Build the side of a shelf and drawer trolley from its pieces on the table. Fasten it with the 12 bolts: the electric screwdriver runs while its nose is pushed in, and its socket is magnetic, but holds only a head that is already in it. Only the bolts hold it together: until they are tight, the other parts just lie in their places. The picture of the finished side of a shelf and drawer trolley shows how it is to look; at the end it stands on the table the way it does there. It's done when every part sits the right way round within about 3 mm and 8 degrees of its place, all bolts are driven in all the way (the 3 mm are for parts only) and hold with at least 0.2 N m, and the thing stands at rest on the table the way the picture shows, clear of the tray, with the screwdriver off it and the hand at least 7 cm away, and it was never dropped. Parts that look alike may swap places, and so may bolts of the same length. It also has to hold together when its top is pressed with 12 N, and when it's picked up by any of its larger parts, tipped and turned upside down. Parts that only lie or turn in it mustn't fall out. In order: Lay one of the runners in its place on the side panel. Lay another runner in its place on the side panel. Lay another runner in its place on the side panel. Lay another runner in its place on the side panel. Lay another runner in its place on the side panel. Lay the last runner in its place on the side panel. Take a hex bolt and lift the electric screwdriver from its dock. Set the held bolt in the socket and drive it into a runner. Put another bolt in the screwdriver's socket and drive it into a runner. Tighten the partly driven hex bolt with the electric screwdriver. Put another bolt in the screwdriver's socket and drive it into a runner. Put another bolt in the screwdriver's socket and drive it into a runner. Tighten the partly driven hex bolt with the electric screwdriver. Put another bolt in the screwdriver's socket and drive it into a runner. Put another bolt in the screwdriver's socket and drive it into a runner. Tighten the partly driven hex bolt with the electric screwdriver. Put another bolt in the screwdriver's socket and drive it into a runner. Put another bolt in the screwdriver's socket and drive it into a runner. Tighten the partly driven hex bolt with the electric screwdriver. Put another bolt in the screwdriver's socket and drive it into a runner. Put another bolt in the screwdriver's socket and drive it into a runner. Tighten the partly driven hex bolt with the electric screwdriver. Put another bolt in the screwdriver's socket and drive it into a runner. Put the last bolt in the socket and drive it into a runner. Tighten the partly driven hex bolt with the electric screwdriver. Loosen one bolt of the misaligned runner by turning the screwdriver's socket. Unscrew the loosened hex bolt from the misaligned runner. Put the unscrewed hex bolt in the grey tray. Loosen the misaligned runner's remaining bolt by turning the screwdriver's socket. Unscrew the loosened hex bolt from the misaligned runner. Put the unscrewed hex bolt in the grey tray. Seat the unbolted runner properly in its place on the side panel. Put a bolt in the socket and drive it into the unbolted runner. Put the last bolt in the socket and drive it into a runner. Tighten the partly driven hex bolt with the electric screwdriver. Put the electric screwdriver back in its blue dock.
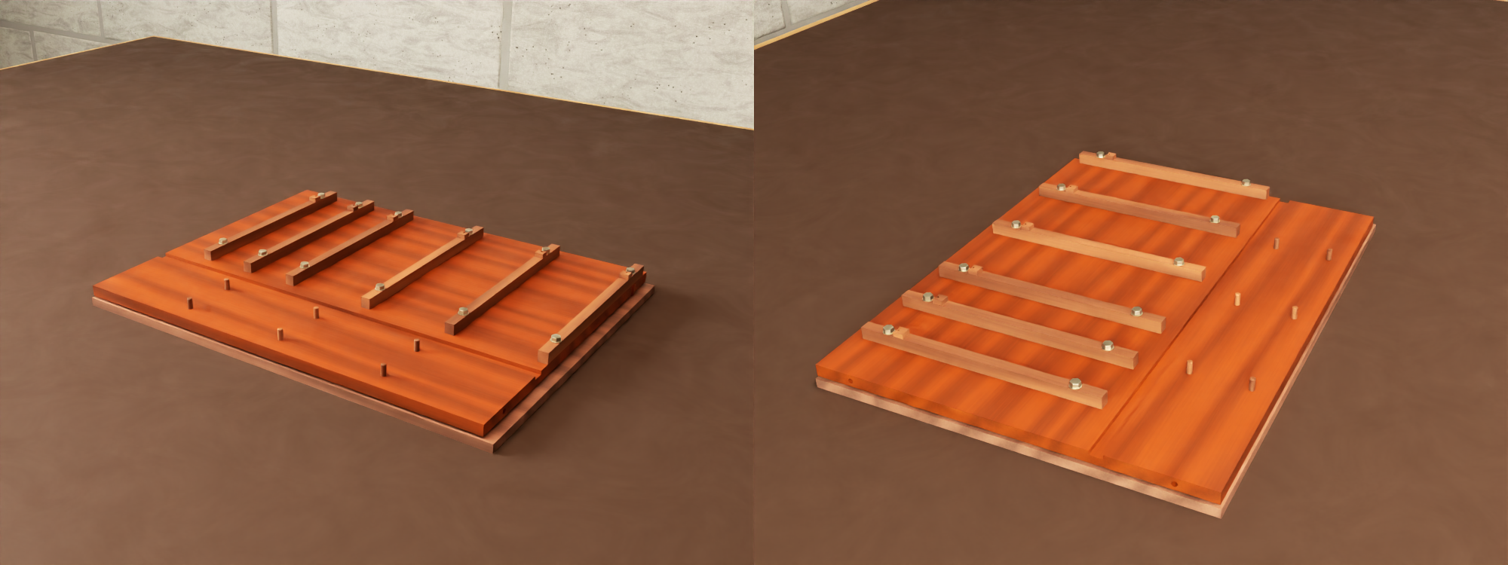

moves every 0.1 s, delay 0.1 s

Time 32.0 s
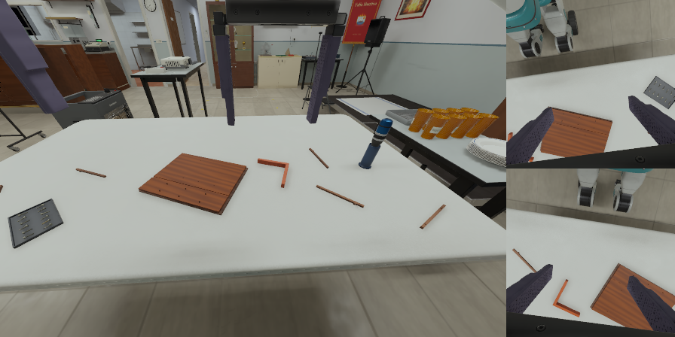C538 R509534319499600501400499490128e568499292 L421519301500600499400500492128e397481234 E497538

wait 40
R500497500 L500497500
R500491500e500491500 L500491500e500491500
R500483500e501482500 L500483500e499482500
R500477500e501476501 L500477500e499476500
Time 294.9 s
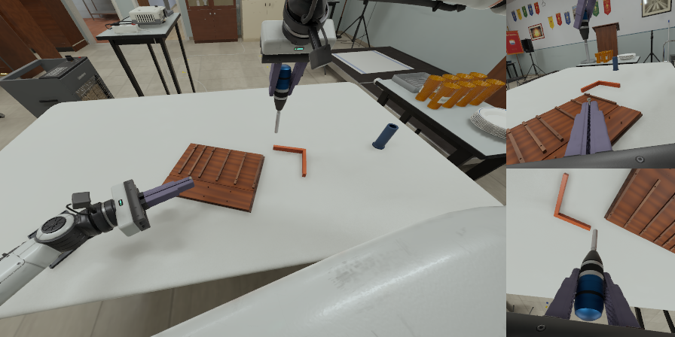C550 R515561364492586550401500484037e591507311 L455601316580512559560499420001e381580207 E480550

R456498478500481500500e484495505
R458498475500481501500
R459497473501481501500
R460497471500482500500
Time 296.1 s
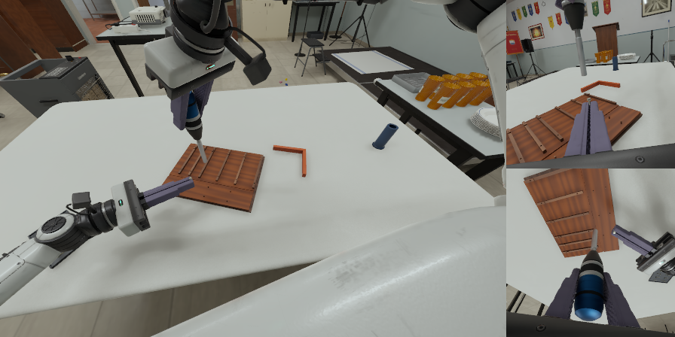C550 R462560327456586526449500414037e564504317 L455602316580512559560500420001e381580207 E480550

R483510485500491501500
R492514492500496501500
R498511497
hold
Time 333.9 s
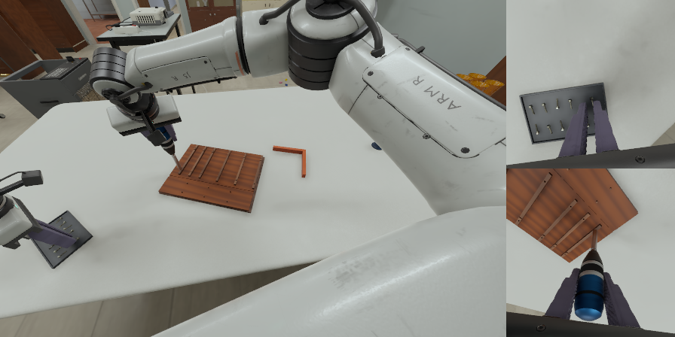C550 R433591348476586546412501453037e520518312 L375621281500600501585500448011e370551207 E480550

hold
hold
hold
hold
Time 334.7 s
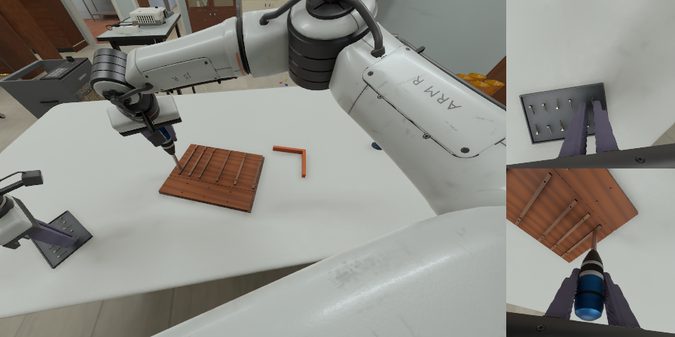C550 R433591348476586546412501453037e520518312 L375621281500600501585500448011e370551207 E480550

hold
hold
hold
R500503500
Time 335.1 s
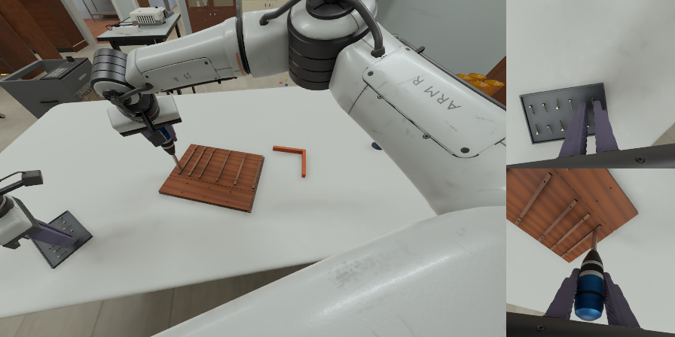C550 R433591348476586546412501453037e520518312 L375621281500600501585500448011e370551207 E480550

R500500501
R500498501
hold
hold
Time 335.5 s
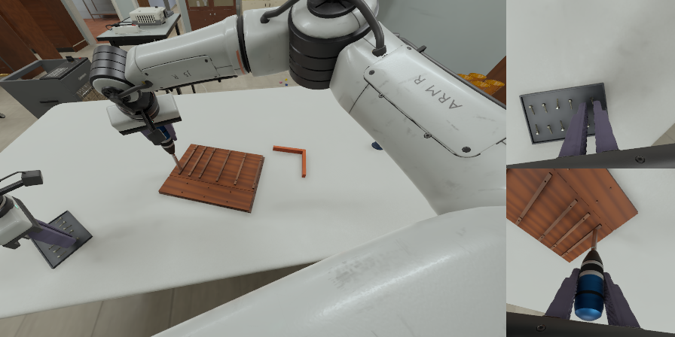C550 R433591348476586545412500453037e521518312 L375621281500600501585500448011e370551207 E480550

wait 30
R500501500
R500502500
R500504500
R500506500
R500506500
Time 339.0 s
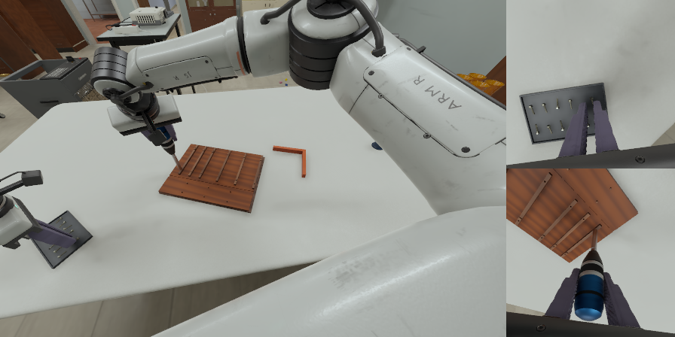C550 R433591348476586545412500453037e521518312 L375621281500600501585500448011e370551207 E480550

hold
R500505500
hold
hold
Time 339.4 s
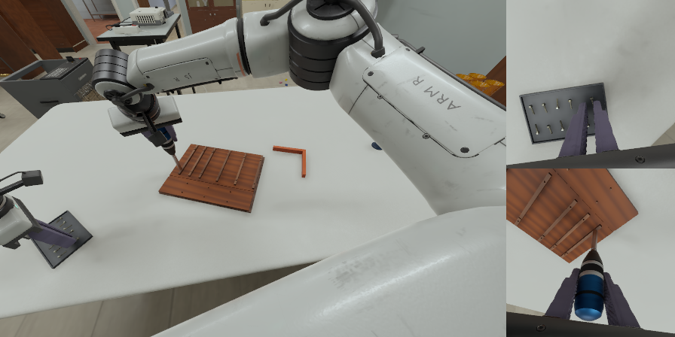C550 R433592348476586545412500453037e521518312 L375621281500600501585500448011e370551207 E480550

hold
hold
hold
hold
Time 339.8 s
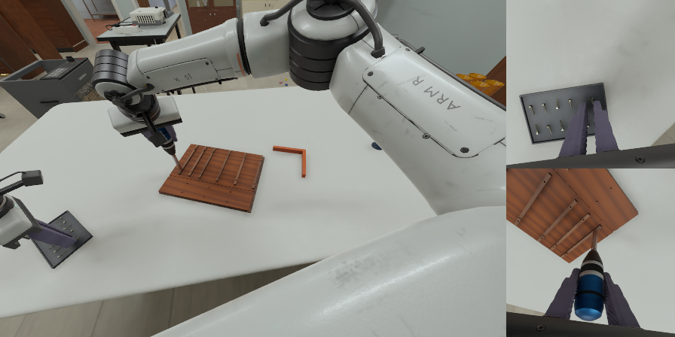C550 R433592348476586545412500453037e521518312 L375621281500600501585500448011e370551207 E480550

hold
hold
hold
hold
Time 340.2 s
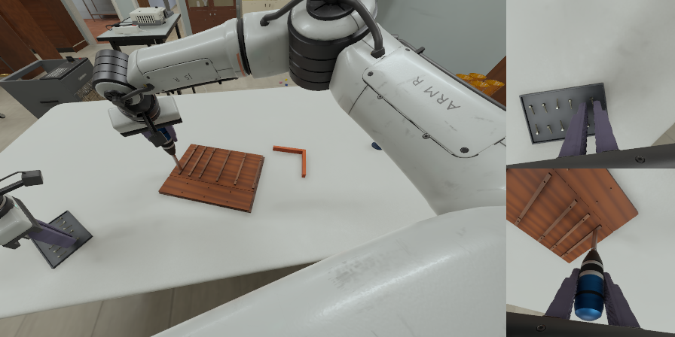C550 R433592348476586545412500453037e521518312 L375621281500600501585500448011e370551207 E480550

hold
R500502500
R500498500
R500498500
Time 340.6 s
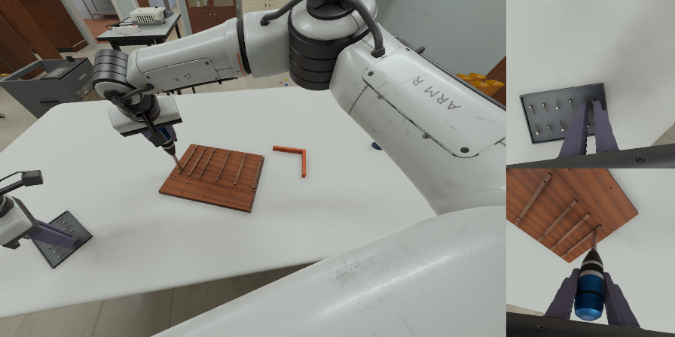C550 R433591348476586545412500453037e521518312 L375621281500600501585500448011e370551207 E480550

R500499500
hold
hold
hold
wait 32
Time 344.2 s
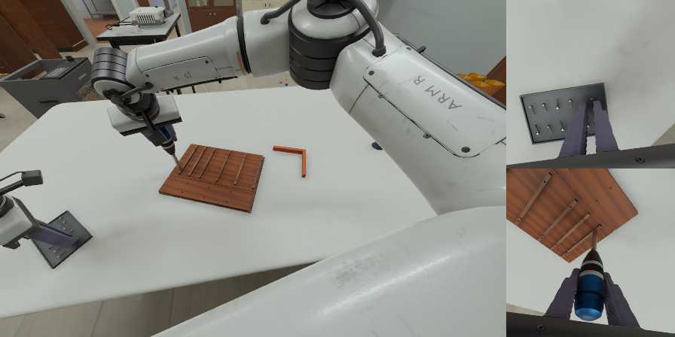C550 R433591348476586545412500453037e521518312 L375622281500600501585500448011e370551207 E480550

hold
hold
hold
hold
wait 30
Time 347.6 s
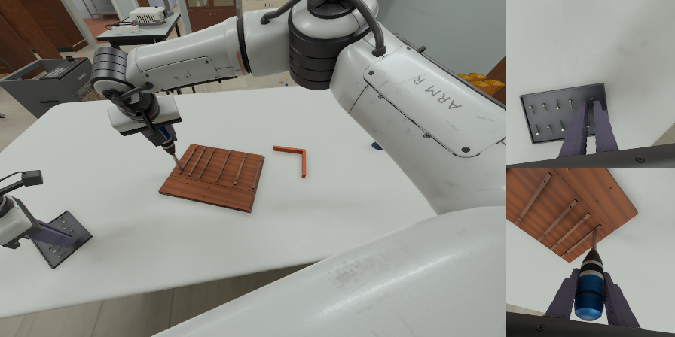C550 R433591348476586545412500453037e521518312 L375622281500600501585500448011e370551207 E480550

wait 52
R501499499501500501500 L500500499500499501500
R505499495505500504500 L501501498500496501500
R508500492509500507500 L501503498500494500500
R510501490511500509500 L502503498500492499500
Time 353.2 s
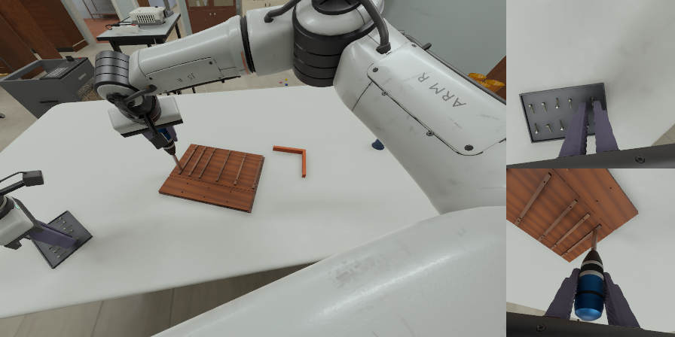C550 R434591347474584548412499453037e523516313 L375622280500600501587501450011e370551207 E480550

R510502489511500509500 L502504498500492500500
R510502490511500509500 L501506499
R509502490510500508500 L500506500500499500489
R507501492509501507500
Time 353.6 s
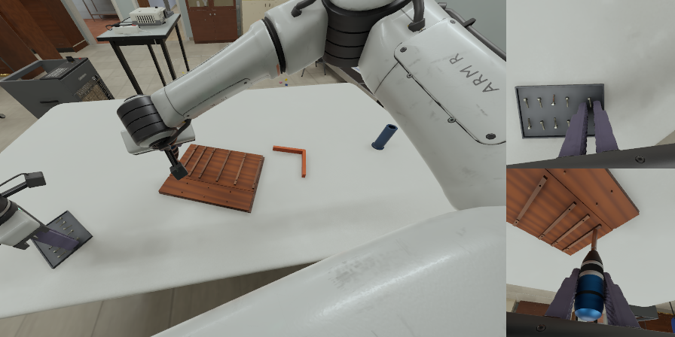C550 R438592342462569561413494452037e529511314 L376624280499600501591501459011e370552206 E480550

R504498494506501505500 L500501500
R501491497503500502500
R500481499
R500471500e508482494
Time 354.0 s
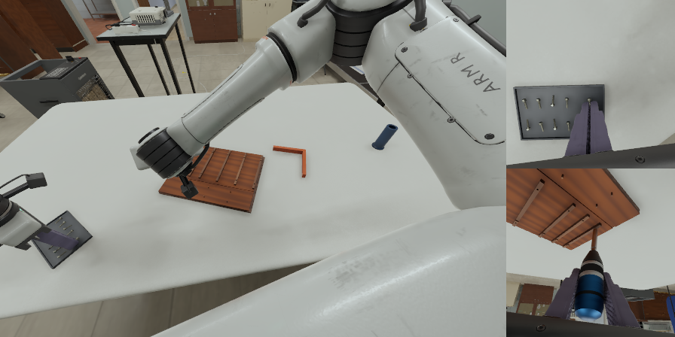C550 R440591339457560567413492451037e530511314 L376624279500600501591500459001e370552206 E480550

R502463500499501500500
R506457498497504499500
R512460497495508498500
R517473495493511497500 L500499500
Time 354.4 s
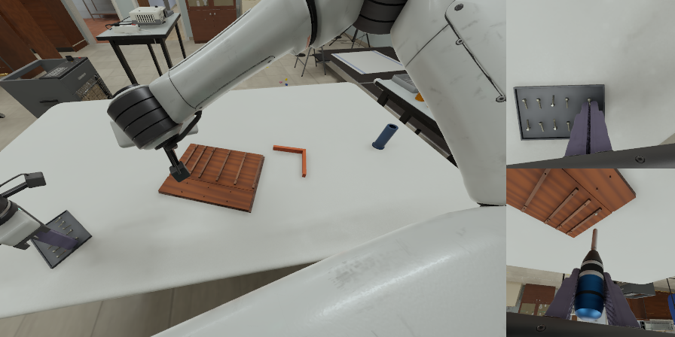C550 R442575339459562567412492454037e535501311 L376624280500600501591500459001e370552206 E480550

R520485494491513496500 L500496500
R522491493491514495500 L501493501
R522492492491514495500 L501492501
R521492491490514496500 L500495501
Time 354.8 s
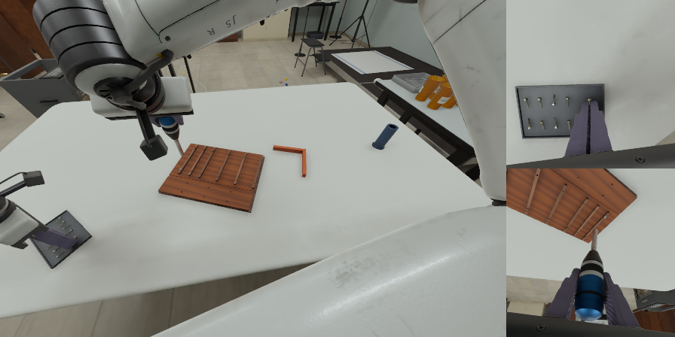C550 R450566336476572565404493472037e536496308 L376622280500600501591501459001e370551206 E480550

R521493492490514496500
R520493492491513496500
R517493492492511496500
R512494494494508497500
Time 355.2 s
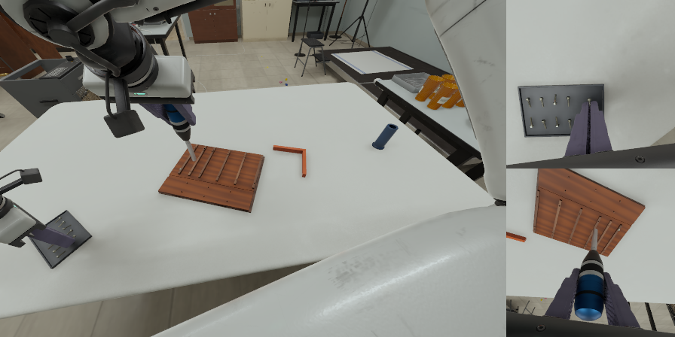C550 R460563332494583556400497494037e536494307 L376621280500600501591500459001e370551206 E480550

R508497496497505498500
hold
hold
hold
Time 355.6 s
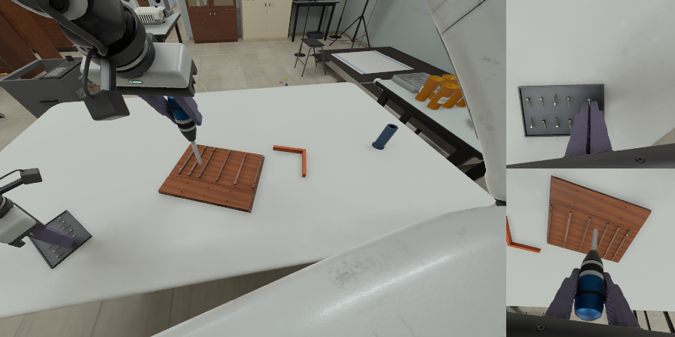C550 R464561330501586551400500502037e535494306 L376621280500600501591501459001e370551206 E480550

hold
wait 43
R500499499 L500497500
R499498497 L500489500
R498498496 L504480501501500498500
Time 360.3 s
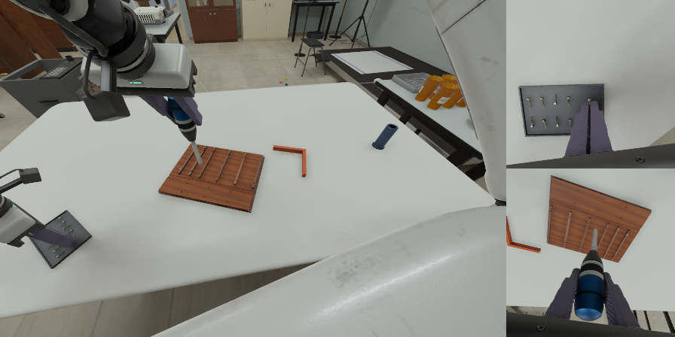C550 R463562330501586551400500502037e535494306 L376620280500600501591500459001e370551206 E480550

R498498496500501500500 L513474505504502495500
R498499496 L521475509506504492500
R498499496 L529485513508505489500
R498499496 L534494515510506487500e499498494
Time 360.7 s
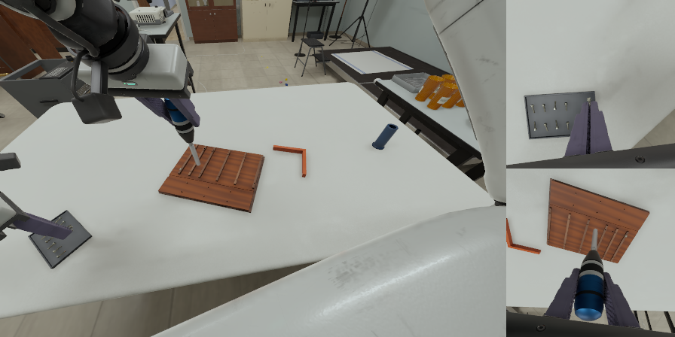C550 R463561328502586551400500503037e534494306 L383610283509599508589496455001e370549205 E480550

R498499497500501500500e497497497 L535497515511506486500
R498498497 L536497515512506486500
R498498496 L535497515512505486500
R498500495 L535497515512505487500
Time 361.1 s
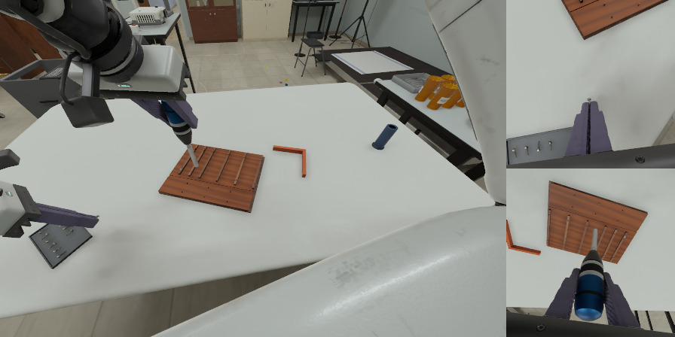C550 R462561327502586551400500504037e533493305 L398609290529593523583487446001e370548203 E480550

R497499495500501500500 L534497516512506487500
R497499495 L534496515513505487500
R497500495500501500500 L535495514513505487500
R497500494 L535495513513505488500
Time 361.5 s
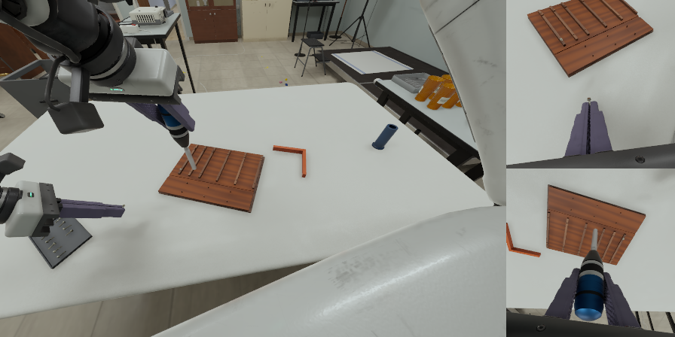C550 R461562325503586551400500505037e531493304 L413608297549579536575483436001e370551201 E480550

R497500494 L534495514514504488500
R497500494500501500500 L534494514514504488500
R497499494 L534494513514504489500
R497499495 L533494513514503489500
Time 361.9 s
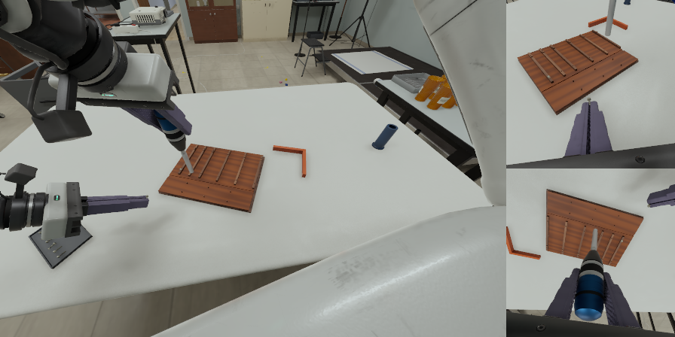C550 R459562322504586551400500506037e529493303 L427606303564561547568485428001e371555200 E480550

R498500496 L533493514515503488500
R499502498500501500500 L533494513515503489500
R499503499 L532494513514502489500
R499502499 L530493512514502489500
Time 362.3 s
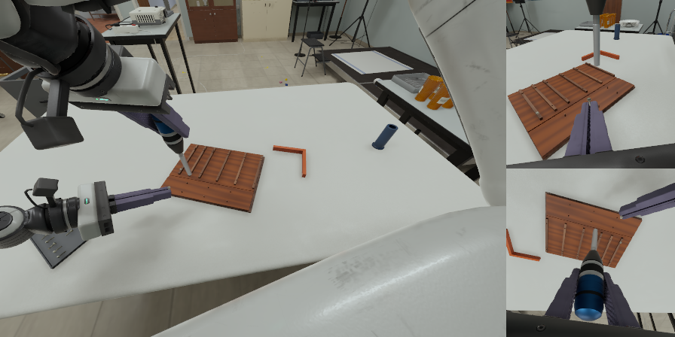C550 R458563321504586551400500507037e528493302 L442604310575537555562492422001e374564203 E480550

R499502499 L529493511514502490500
R500503499 L525495510512501492500
R500503499 L518497507508500494500
R500503499 L510498504505500496500
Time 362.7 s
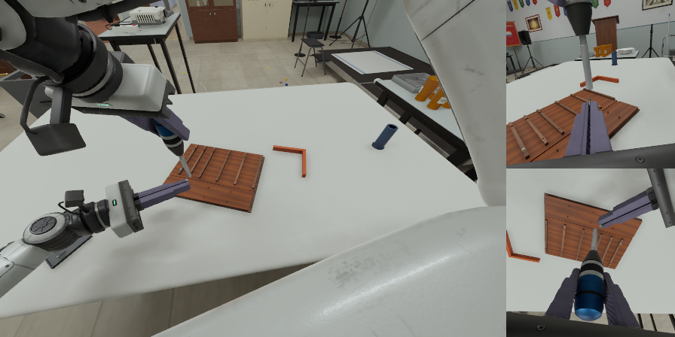C550 R458564320504586551400500507037e527494302 L454602315579516559560498420001e380578205 E480550

R499503499
R499502499 L501499500
hold
L500500500
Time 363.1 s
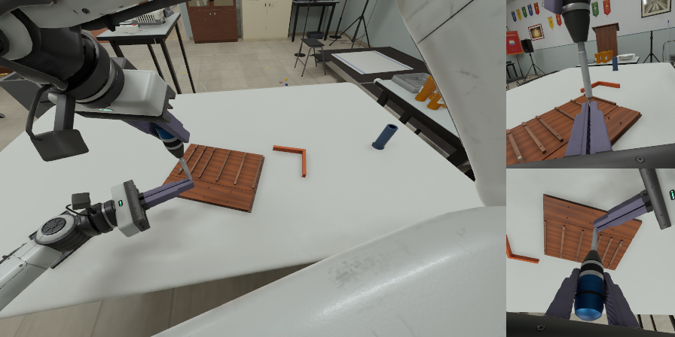C550 R458566320504586551400500507037e526494302 L455602316580512559560499420001e383582206 E480550

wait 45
R500500500
hold
R499501501
R499501500500498500500
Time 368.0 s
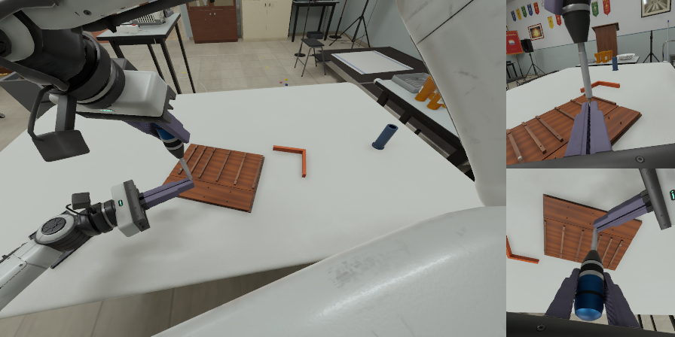C550 R458566320504586551400500507037e526494302 L455602316580512559559499420001e383582206 E480550

R499502499500496500500
R499501500500494500500
R499501500500491500500
R498500500500486500500
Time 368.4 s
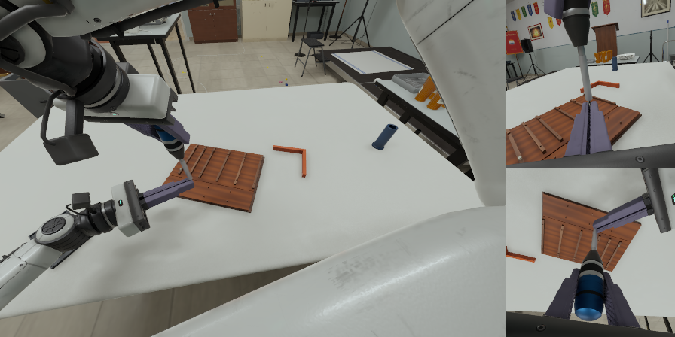C550 R457567321501586551400501502037e527495303 L455602316580512559559499420001e383582206 E480550

R498499500500483500500
R497498500500482500500
R497499499500481500500
R497499499500481500500
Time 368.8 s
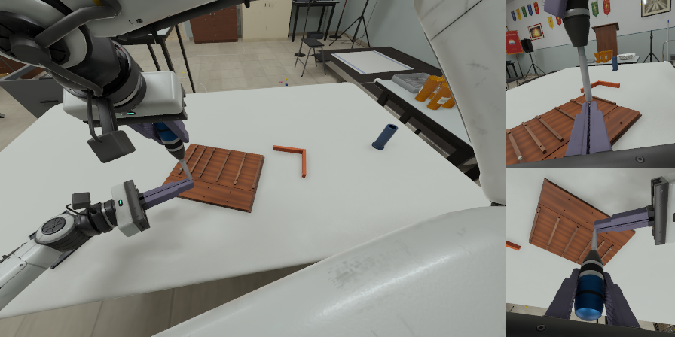C550 R457567321489586550403500477037e534495307 L455602316580512559560499420001e383582206 E480550

R497499499500482500500
R497499499500482500500
R498499498500481501500e519504507
R498499498500481501500
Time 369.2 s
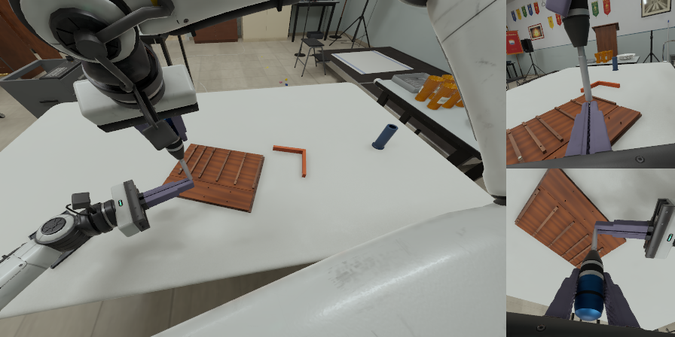C550 R455567321475586544413501450037e542497311 L455602316580512559560499420001e383582206 E480550

R498499498500482500500
R498499498500482500500
R498499498500481501500
R499499498500481501500
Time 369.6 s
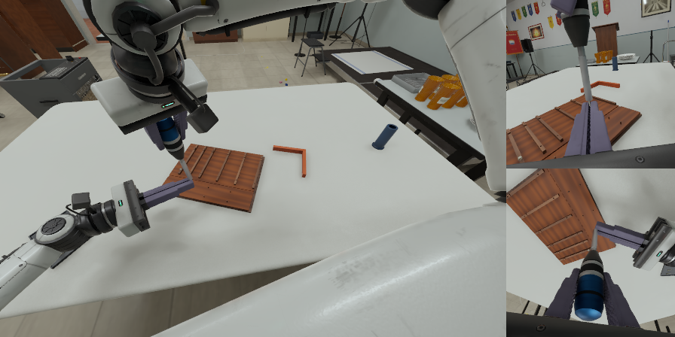C550 R455567320463586535431500427037e550501315 L455602316580512559560499420001e383582206 E480550

R498499498500482500500
R498499497500482500500
R498499497500483500500
R500499498500486501500
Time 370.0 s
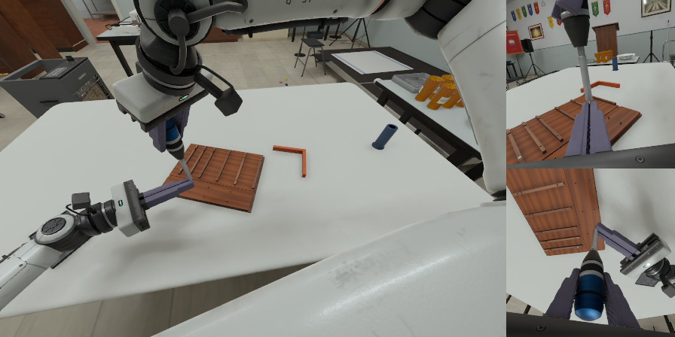C550 R454567320455586523455500411037e556506318 L455602316580512559560499420001e383582206 E480550

R500499499500492501500
R501499500500503500500
R501499501500510500500
R500499501500507500500
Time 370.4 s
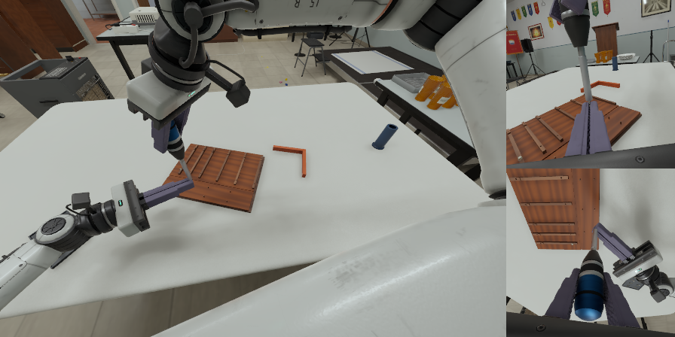C550 R454567320452586518464500407037e558509319 L455602316580512559559499420001e382582206 E480550

hold
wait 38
L500500500500500500514
L500500500500500500510
hold
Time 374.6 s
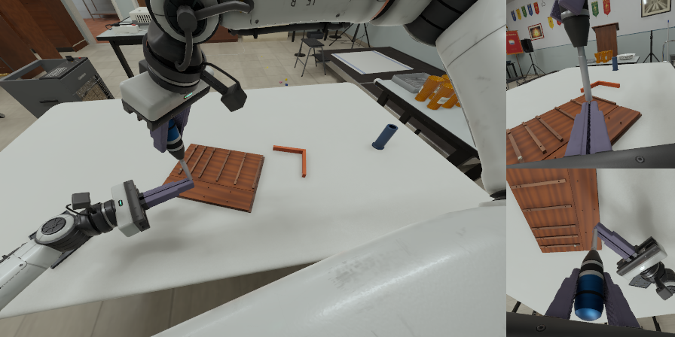C550 R454567320453586521458500409037e557508319 L455602316580512559560499420001e383582206 E480550

hold
hold
hold
R502498501500501500500 L498500498
R506497507500502500500 L492499494
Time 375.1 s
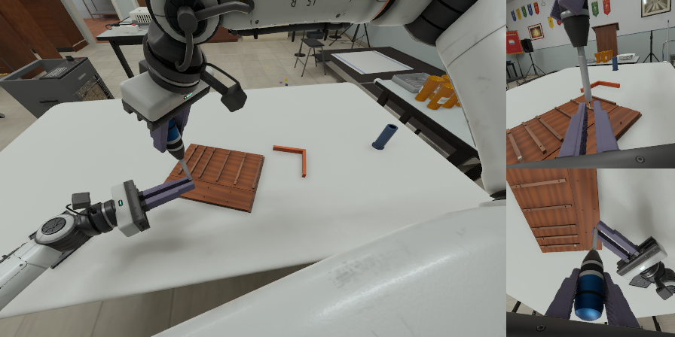C550 R454567320453586521458500409037e557508319 L455602316580512559559499420011e383582206 E480550

R507498516500504500500e506498499 L484499490498500502500
R500504528500509500500 L474501488494500505500
R491508537501514500500 L466504487491500508500
R488510543501517500500 L463508488489499510500
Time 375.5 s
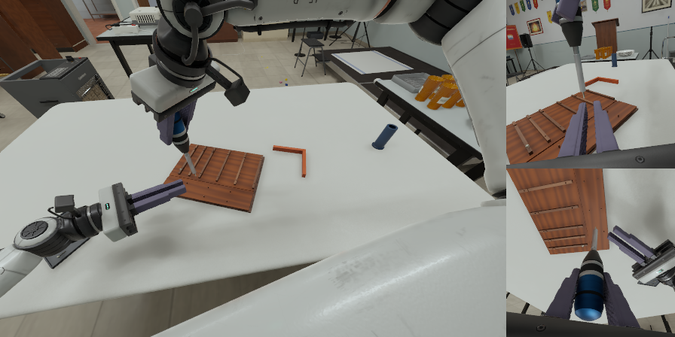C550 R455568327455586524451499413037e558507319 L448602312579518559560498420011e379577202 E480550

R489510545500518500500 L464509489487499512500
R490510546500518500500 L466509490486499512500
R489511546501519500500 L465508491486498513500
R486511546501519500500 L465508490486497513500
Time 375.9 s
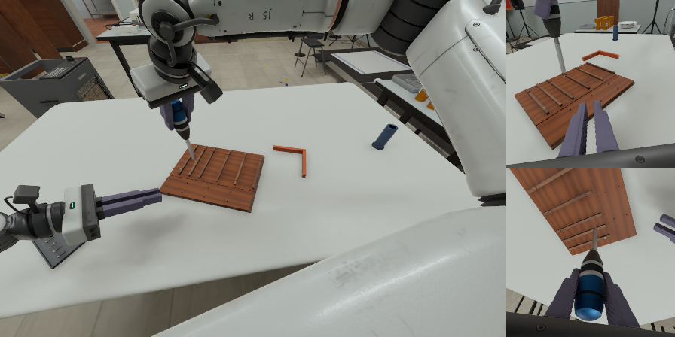C550 R450573346464586535430500429037e547511319 L432605306573541554562493422011e373564199 E480550

R486511545501518500500 L465507489486497513500
R487510544501518501500 L464508489487497513500
R489509541502517501500 L464508490487497513500
R490510535502514500500 L465507489487497513500
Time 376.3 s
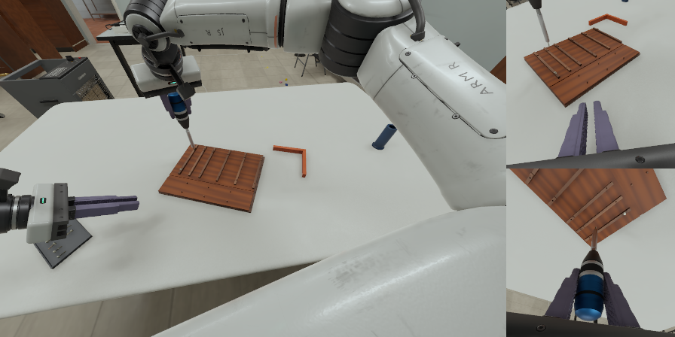C550 R443578366475586544413500451037e530517316 L417607301560565546567489427011e371556198 E480550

R492512526501511500500 L465506489487497513500
R496514514501506500500 L464506487487497513500
R499513505501502500500 L464506487487496513500
R500507501 L464505488488496514500
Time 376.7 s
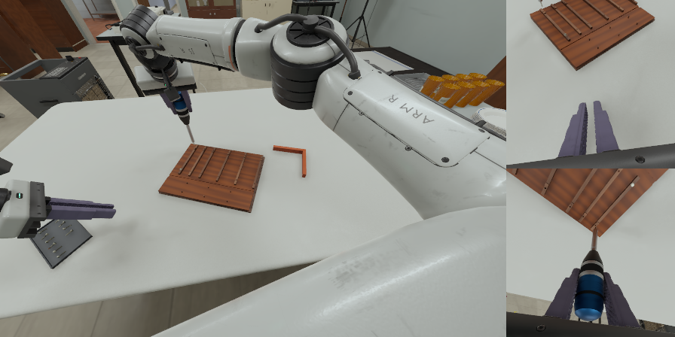C550 R440584377483586548406500466037e516525310 L401610296544583533573488433011e371553201 E480550

L463505490488496514500e499494512
L462506490488496514500
L462505489489496515500
L462505489489496515500
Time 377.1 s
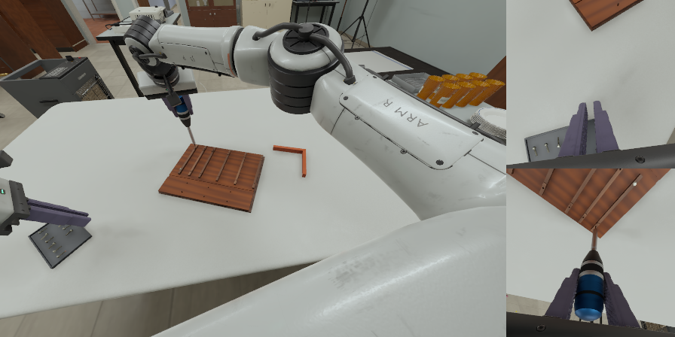C550 R440586378483586549406500467037e515526310 L385612291524595518579491440011e370551206 E480550

L465507489490496514500
L473513490492497511500
L481518493494498508500
L489519496497498505500
